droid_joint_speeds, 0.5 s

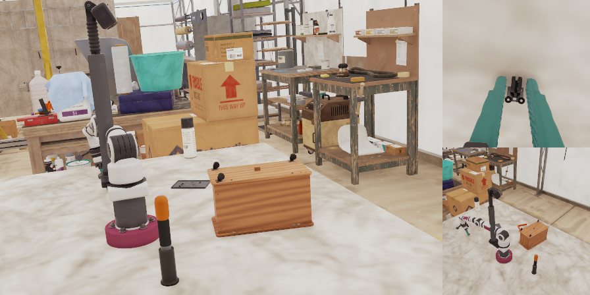R joints -99 79 29 -36 91 88, -52 559 20, 17 -4 -99, 23 97 0, 24. Camera -60 -1504 608, 23 95 -22, 96 -25 -8

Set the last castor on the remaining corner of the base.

[0.00, 0.02, -0.02, 0.00, 0.00, -0.01, 0.73]
